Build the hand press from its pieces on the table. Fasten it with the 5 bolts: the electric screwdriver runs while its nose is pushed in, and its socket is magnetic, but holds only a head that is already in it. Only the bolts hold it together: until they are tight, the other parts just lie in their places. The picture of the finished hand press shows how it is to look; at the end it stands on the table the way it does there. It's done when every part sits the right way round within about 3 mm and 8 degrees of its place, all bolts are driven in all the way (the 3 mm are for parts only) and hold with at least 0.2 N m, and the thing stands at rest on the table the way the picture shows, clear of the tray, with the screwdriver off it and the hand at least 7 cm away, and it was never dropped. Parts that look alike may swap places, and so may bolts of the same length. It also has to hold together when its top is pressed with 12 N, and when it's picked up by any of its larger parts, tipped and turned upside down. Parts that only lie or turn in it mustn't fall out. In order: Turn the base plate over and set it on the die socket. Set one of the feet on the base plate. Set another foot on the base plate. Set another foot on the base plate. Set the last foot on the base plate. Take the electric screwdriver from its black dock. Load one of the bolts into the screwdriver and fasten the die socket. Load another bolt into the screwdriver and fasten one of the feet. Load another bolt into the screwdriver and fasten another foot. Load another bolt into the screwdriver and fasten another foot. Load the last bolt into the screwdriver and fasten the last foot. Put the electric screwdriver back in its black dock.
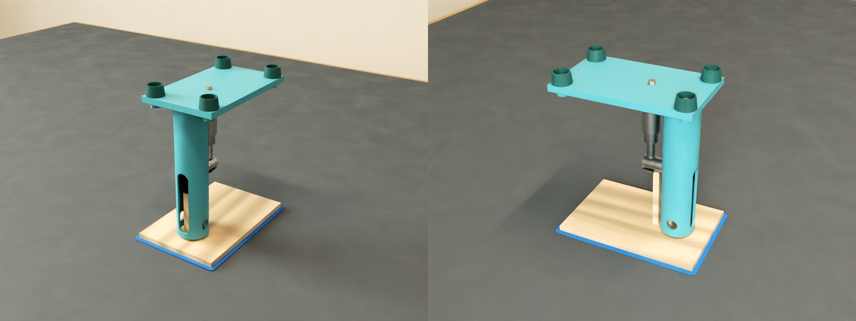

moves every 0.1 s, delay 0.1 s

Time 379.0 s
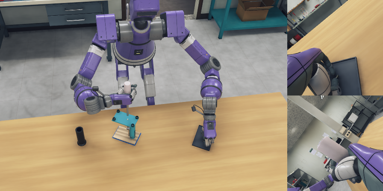C546 R498753515554495584584498446000t535563603i520536570m505536569r491532563e426787551 L595837493501600497495503600003t517466606i518440608m506456574r490460566e608787593

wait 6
Rm500509487 L500501501
L500502501
L500503500
L500503500t500497500i500502500
Lt500498500
Lt501496498i501504498m500500498r500500498
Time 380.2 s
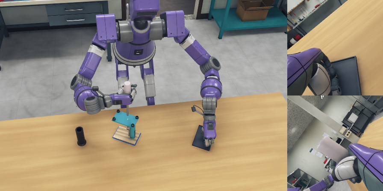C546 R498753515554495584584498446000t535563603i520536570m506536569r491532563e426787551 L595837494501600497495503600002t517465606i518441607m506456574r490460566e608787593

L500503500t501494497i501506497m500500497r500500497
Lm500500497r500500497
Lm500500497r500500497
Lt500498500m500500497r500500497
L500502500t500498500i500503500m500500497
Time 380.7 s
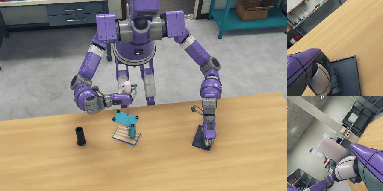C546 R498753515554495584584498446000t535563603i520536570m506536569r491532563e426787551 L595838493501600497495503600000t518460603i519446605m506456570r490460562e608787593

L500503500m500500497r500499497
Lt500498500m500500497
Ri501510486 Lm500500497r500499497
Lt500497499i500503499m500500497
L500503501m500499498r500499498
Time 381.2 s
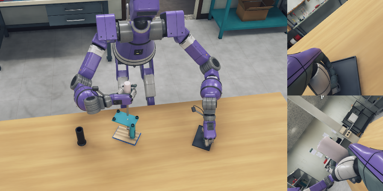C546 R498753515554495584584498446000t535563603i520536569m506536569r491532563e426787551 L595838493501600496495504600000t518460604i519446606m507456565r490459558e608787593

Lt501496499i501504499
Lm500499499r500499499
Rm500510488r500509491
Lt500496499
Li500505498
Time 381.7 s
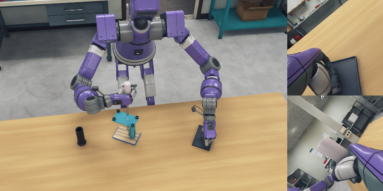C546 R498753515554495584584498446000t535563603i520536569m506536569r491532563e426787551 L595838493501600496494504600000t518459604i520446606m507455563r490457556e608787593

hold
Ri502510487 Le487517502
hold
Li501504498
Rr499509491
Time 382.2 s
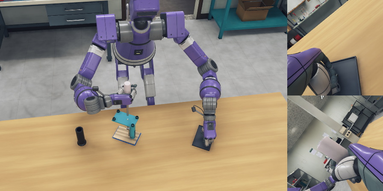C546 R498753515554495584584498446000t535563603i520536569m505536569r491532563e426787551 L595838493500600496494504600000t518460605i519446606m507455563r490457556e605791593

Ri501510487
hold
hold
hold
R502499500 L499502501
R506498502 L499498501500500502500m500500501
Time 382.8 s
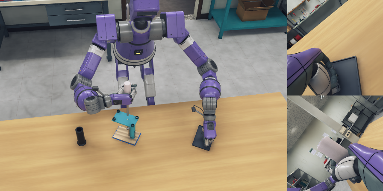C546 R498753515554495584584498446000t535563603i520536569m505536569r491532563e426787551 L595838493501600496494504600000t518460605i519446606m507455563r490457556e605791593

R514497504500499500500 L498492502500501505500
R525494507500498499500 L497484503499503510500t501495498i501505497
R533492509501498499500e515501494 L494480505498504515500
R539491511501498499500 L490481508497505520500i501506497
R540490511501499499500 L486483510496506523500m500500499
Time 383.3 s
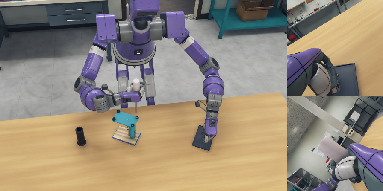C546 R510751519551493586586497449000t535563603i520536569m505536569r491532563e431788549 L592831495483598495498505600000t518459605i520446607m507455563r490457556e608789595

R542489510501499498500 L484484511496505525500
R543488510501498498500 L484484511496504526500
R543488510501498499500 L483486512495502526500
R542490511501499499500 L482487513495501526500
R541491512501499498500e526497495 L482486514495500526500
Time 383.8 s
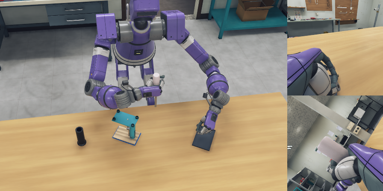C546 R533745524547489588588496452000t535563603i520536569m505536569r491532563e445788544 L582822501441580490501513599000t518459605i520447607m507455563r490457556e609792603

R541491512501499498500 L482486514495498526500
R539491510501499499500 L481487514496497526500
R532493507501499499500 L480488514496496525500
R523494505 L478487514495494526500
R513495504500500500500 L478487513496492525500
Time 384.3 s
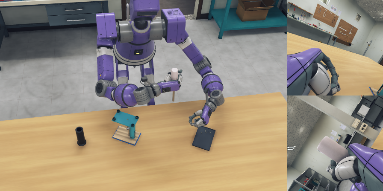C546 R553740529544485589589494455000t535563603i520536569m505536569r491532563e460786542 L570813508412543480488520597000t518459605i520447607m507455563r490457556e601801613

R506498502 L477486514496491525500
L477486514496490523500
R500500500 L476487515497489523500
L476486515497488522500
L478486514498487520500e459512527
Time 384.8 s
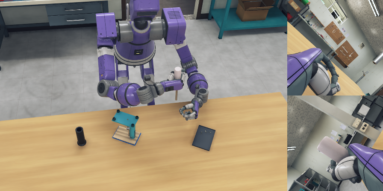C546 R555740530544485589589494455000t535563603i520536569m505536569r491532563e463786542 L558804515408500461461515591000t518459605i520447607m507455563r490457556e584813627

L481487512498488518500
L486491509499492513500
L491495505499495508500
Rr499509491 L496498502
hold
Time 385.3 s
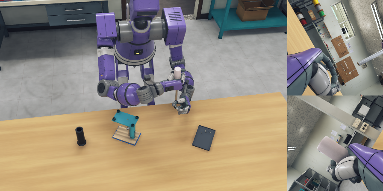C546 R555740530544485588589494455000t535563603i520536569m505536569r491532563e463786542 L551798519418478447444506583000t518459605i520447607m507455563r490457556e566817638

L500500500500500500500
hold
hold
hold
hold
hold
hold
Ri501510488
hold
hold
hold
hold
hold
hold
hold
hold
Ri502510487
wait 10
L500498500501502500500t501495498
Ri501510487 L500496501502505499500
L501493501504510498500
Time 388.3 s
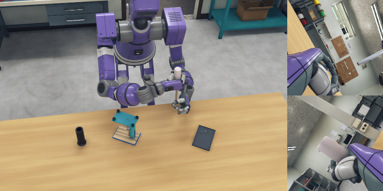C546 R555740530544485588589494455000t535563603i520536570m505536569r491532563e463786542 L551798519418478448445506584000t518459605i520447607m507455563r490457556e567817638

L502489500506515498500
L503486498507519497500
L502486498508520497500e553478478
L502486498507517497500
L502485499506514497500
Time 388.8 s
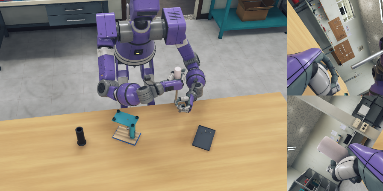C546 R555740530544485588589494455000t535563603i520536570m505536569r491532563e463786542 L551792520405486471471497596000t518459606i520447607m507455563r490457556e591809631

L501488499503509498500
L500491499501505499500
hold
hold
Rr500509491 L500500500500500500500
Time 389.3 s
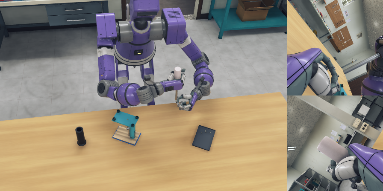C546 R555740530544485588589494455000t535563603i520536570m505536569r491532563e463786542 L551787520402491485485493599000t518459606i520447607m507455563r490457556e600803625

hold
hold
hold
hold
Rr499509491
hold
hold
Lt502495497
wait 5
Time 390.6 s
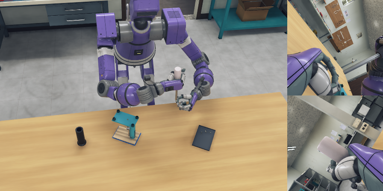C546 R555740530544485588589494455000t535563603i520536570m505536569r491532563e463786542 L551787520402491485485493599000t519459606i520447607m507455563r490457556e600803625

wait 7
L500499500
L499498499500499500500
L498496498500498500500t500495497
Ri502510487 L498496499500497500500
L498495499500497500500
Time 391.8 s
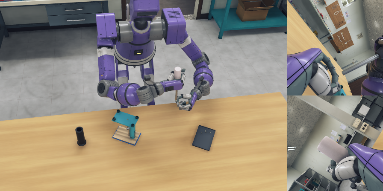C546 R555740530544485588589494455000t535563603i520536570m505536569r491532563e463786542 L551786519402491483483493598000t519459606i520447607m507455563r490457556e601803625

L499496500500497500500
L499496500
L500498500500498500500
Rm499510489 L500498500
L500498500500500500500
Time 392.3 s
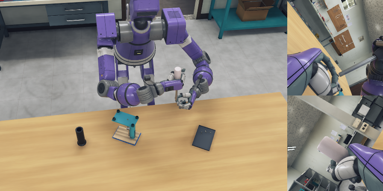C546 R555740530544485588589494455000t535563603i520536570m505536569r491532563e463786542 L550784519403491478479493597000t519459606i520447607m507455563r490457556e602802626

L500499500500499500500
Ri501510487m500510488 L500499499500493499500
L499500500499489499500
L499500500499487499500
L499500501499487499500e518481507
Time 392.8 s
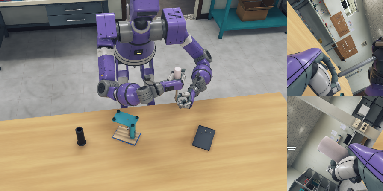C546 R555740530544485589589494455000t535563603i520536570m505536569r491532563e463786542 L550784518406491468468494595000t519459606i520447607m507455563r490457556e604800628

L499499502498490499500e503495507
L498498502498492500500e481517509
L499500501499491500500
L499500501500489499500
Rm501510488 L500500501500489498500
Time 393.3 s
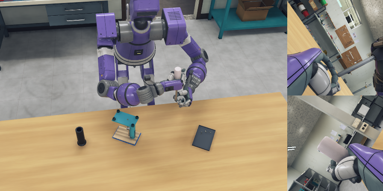C546 R555740530544485588589494455000t535563603i520536570m505536569r491532563e463786542 L550784518413492451451496587000t519459606i520447607m507455563r490457556e600803633

L500500500500492499500
L500499500500496500500
hold
L500500500t501494497
hold
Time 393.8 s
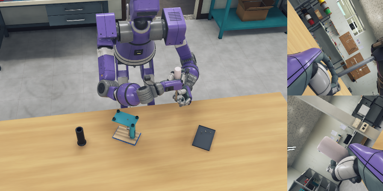C546 R555740530544485588589494455000t535563603i520536570m506536569r491532563e463786542 L551783518419493442442497582000t519459606i520447607m507455563r490457556e584812636

hold
Rr499509491
Rm500509487
Li500506497
hold
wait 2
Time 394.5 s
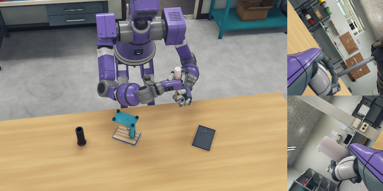C546 R555740530544485588589494455000t535563603i520536570m506536569r491532563e463786542 L550783518419493442443497582000t519459606i519448607m507455562r490457556e584812636

hold
hold
hold
hold
hold
hold
hold
hold
Lt500494497
hold
Rm499510488
hold
hold
hold
Rm500510488
hold
Lt500494496
hold
Rm501510488
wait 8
Ri502509486
hold
Rm500510488
Rr500509491 Lt499494496
hold
hold
hold
Ri501510487
Rr499509491
hold
hold
hold
hold
hold
Rm499510488
hold
hold
hold
Rm500510488
hold
hold
hold
hold
Rm501510488
hold
hold
Lt499495497i501504497
Lt500498499i500501499
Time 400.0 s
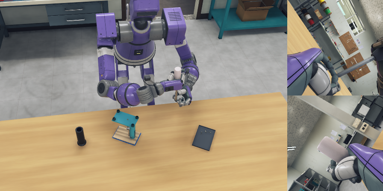C546 R555740530544485588589494455000t535563603i520536569m506536569r491532563e463786542 L550783518419493442443497582000t519459606i519448607m507455562r490457556e584812636

Lt500501500i500499500
Lt500502500i500499500
Lt500503500i500498500
Rr499509492 Lt500503500i500497500
Lt500504500i499495500m500501502r500501502
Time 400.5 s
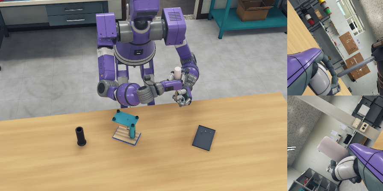C546 R555740530544485588589494455000t535563603i520536569m506536569r491532563e463786542 L550783518419493442443497582000t518461606i519446607m507455562r490457556e584812636

Rm500510488 L500500500m500501506r500501505
Lt499502500m500502507r500501505
Lt499501500m500501507r500501506
R499500500 Li500499500m500500502r500501505
R495500498 L503501502m500500502r500501504
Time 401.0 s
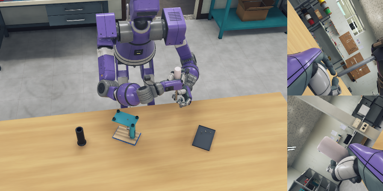C546 R555740530544485588589494455000t535563603i520536569m506536569r491532563e463786542 L550783518419493442443497582001t518465606i518441607m507457570r490459562e584812636

R489501495499501501500 L507501505502501500500m500500502
R479504489498503501500 L512502508506503501500
R469506485498503501500 L513503509510505501500m500500502r500500501
R463506482498503502500r499509491e471500501 L508504506515507502500m500499502
R461506481498504502500 L502504501519509502500
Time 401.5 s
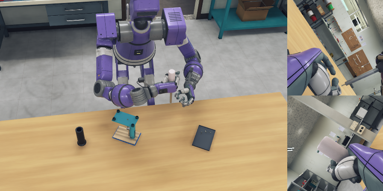C546 R547742526547487587587494452000t535563603i520536569m506536569r491532563e457787542 L555785521416496445446489583002t518465606i518440607m507457573r490460566e592807638

R462508481498504502500 L496504497521509502500
R462509480498504502500 L493505494521509502500
R462508480497504502500 L491507493521509503500
R459507480497504502500 L491507492521510503500
R459508481498504502500e475494503 L491507493521510502500
